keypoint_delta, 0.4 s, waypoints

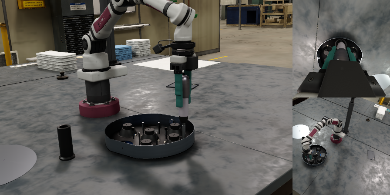R 97 281 948, -1 100 -2, -60 -2 -80, 35. Camera 435, -1 27 96, 100 5 0

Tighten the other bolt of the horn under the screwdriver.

R500499500479500472521502528
